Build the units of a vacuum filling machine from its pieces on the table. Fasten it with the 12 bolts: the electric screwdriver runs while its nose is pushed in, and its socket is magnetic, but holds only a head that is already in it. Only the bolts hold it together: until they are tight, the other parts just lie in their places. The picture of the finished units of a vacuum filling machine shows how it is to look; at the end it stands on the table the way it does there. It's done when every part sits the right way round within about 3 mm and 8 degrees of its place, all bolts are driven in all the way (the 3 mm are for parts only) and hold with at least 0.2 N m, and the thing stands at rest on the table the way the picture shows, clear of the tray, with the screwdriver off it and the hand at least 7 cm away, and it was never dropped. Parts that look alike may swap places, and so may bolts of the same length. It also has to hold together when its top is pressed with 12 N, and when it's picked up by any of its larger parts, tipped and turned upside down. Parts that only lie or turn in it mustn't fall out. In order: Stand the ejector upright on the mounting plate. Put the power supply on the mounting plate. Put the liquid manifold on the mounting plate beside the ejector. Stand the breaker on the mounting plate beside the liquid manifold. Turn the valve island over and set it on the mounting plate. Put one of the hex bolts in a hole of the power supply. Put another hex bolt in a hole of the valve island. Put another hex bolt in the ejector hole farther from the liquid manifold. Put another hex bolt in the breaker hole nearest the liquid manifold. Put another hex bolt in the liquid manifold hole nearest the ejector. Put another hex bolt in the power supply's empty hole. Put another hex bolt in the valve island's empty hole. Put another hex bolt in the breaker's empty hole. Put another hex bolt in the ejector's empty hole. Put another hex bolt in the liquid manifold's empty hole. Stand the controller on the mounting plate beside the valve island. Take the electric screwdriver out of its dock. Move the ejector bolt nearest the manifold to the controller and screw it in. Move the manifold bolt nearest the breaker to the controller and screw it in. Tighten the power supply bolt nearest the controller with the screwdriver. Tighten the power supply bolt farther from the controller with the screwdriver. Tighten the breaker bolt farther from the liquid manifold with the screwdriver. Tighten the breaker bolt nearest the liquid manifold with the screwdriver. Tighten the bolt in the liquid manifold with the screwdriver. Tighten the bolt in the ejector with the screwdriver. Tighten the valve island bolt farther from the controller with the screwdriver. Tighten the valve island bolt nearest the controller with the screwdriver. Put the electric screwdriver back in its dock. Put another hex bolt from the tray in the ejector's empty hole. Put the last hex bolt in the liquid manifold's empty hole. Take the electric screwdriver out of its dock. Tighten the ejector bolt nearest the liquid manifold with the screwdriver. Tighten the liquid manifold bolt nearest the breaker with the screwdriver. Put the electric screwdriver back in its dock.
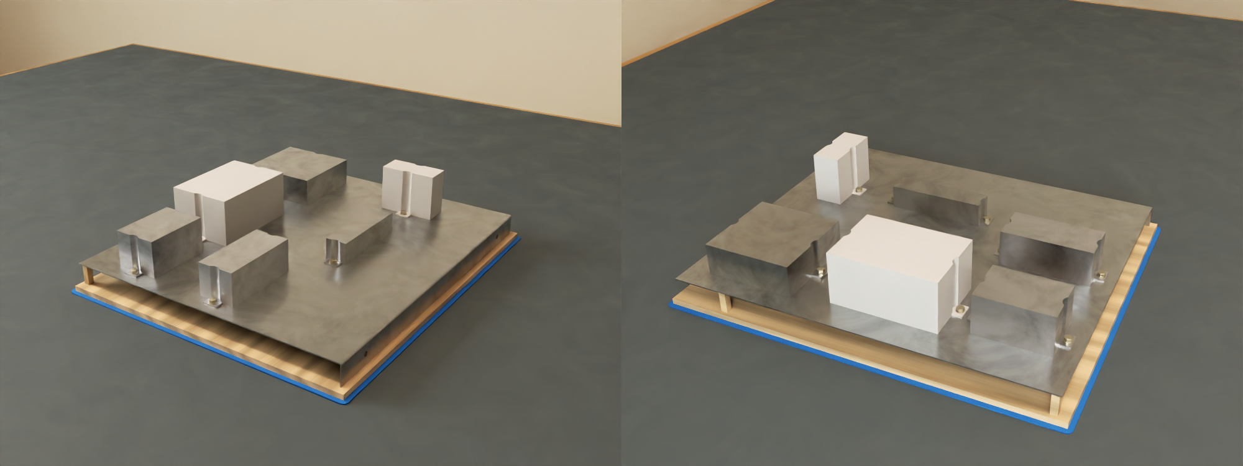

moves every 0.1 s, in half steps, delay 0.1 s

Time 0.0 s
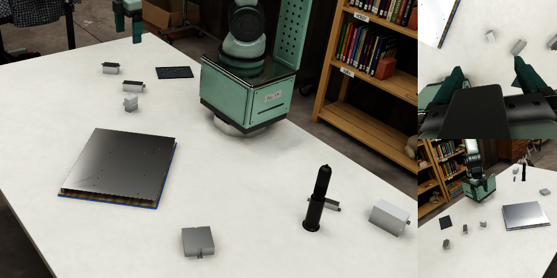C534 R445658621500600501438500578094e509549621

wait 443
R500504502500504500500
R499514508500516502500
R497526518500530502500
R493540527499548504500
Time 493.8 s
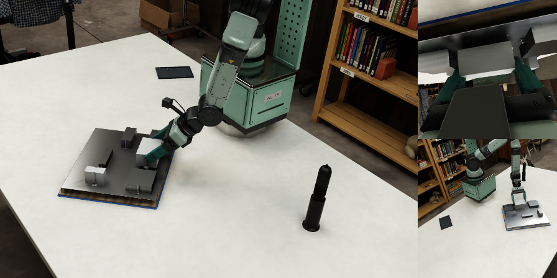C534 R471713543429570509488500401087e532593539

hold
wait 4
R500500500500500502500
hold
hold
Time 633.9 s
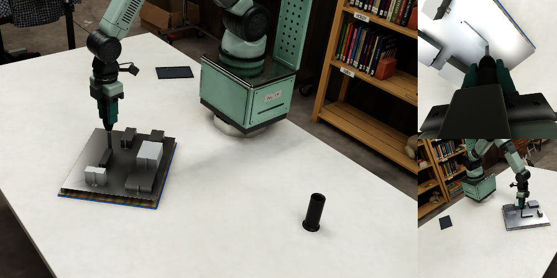C534 R439694551500600500428500569033e482574584

hold
hold
R502510500
hold
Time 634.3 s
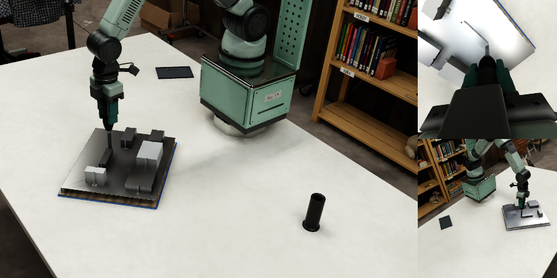C534 R439694551500600500428500569033e482574584

hold
hold
hold
hold
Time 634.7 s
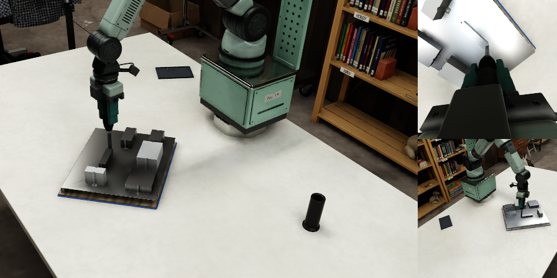C534 R439694551500600500428500569033e482574584

hold
R500510498
hold
R502508498
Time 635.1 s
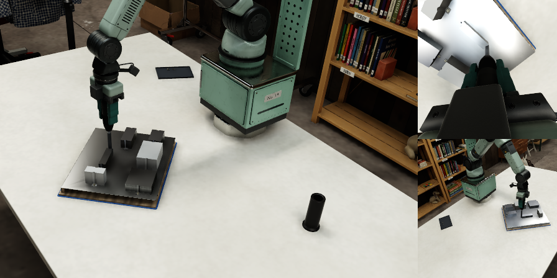C534 R439694551501600500428500569033e482574584

hold
hold
hold
hold
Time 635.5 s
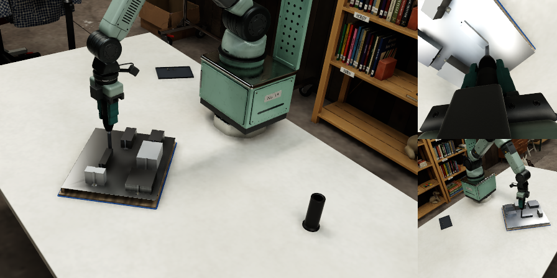C534 R439694551500600500427500569033e482574584

R502510498498500500500
hold
hold
hold
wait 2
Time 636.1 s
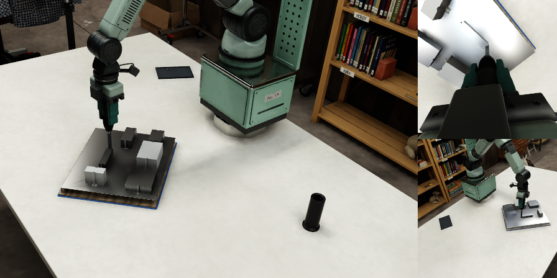C534 R439694551500600500428500569033e482574583

hold
hold
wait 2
R500508500
R502500500
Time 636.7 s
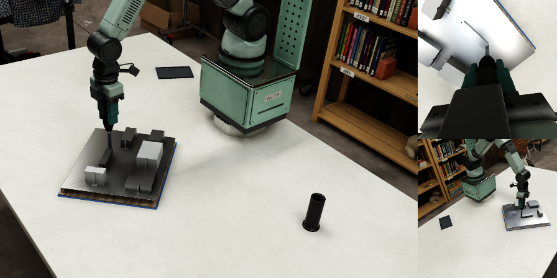C534 R439694551500600500428500569033e482574584

R502486500
R504470503
R503454505498502498500
R505454517500516500500
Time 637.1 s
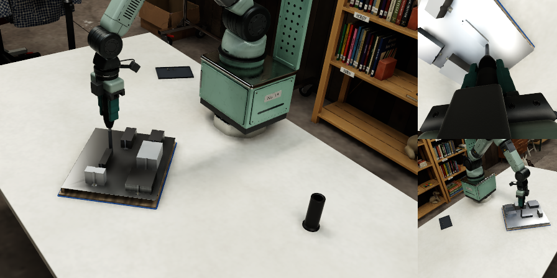C534 R440688552501600499428501569033e484570586

R511466532500534500500
R519478544500550500500
R524486551500558500500
R525490553500562498500
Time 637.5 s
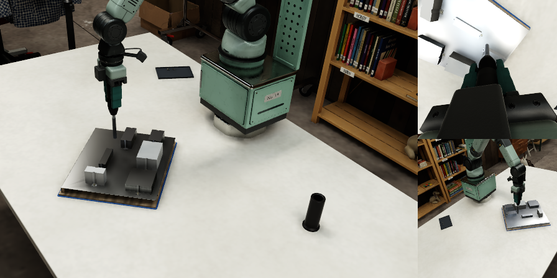C534 R443683561500600499456501590033e491564590

R526492551500560498500
R525492553502562500500
R524494551502562500500
R524496551500560498500
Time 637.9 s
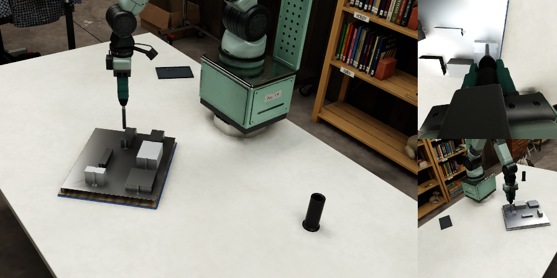C534 R449682572500600499501501600033e496559592

R524500549500556498500
R516516535502540500500
R507532517502520500500
R503536505
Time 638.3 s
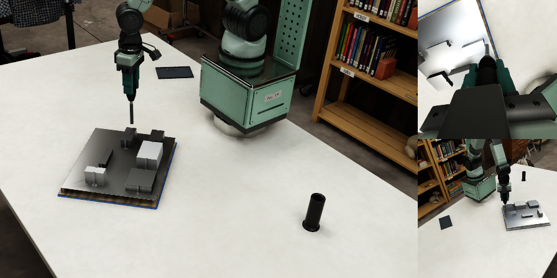C534 R453685579500600500530500595033e496559592

R502532502
R500516500
R500504500
hold
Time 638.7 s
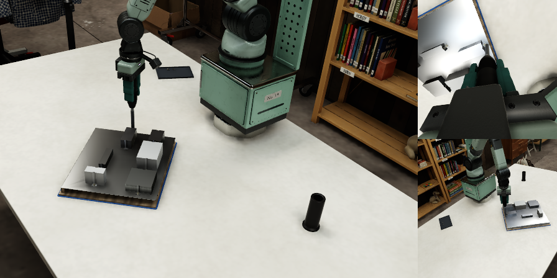C534 R453690579500600500530500595033e493561591

R500498500
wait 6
R499500496
R500502490
R500504490498500500500
R499506494
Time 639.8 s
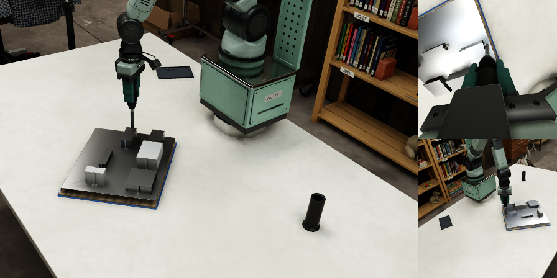C534 R453691578500600499530500595033e493562590

hold
hold
hold
hold
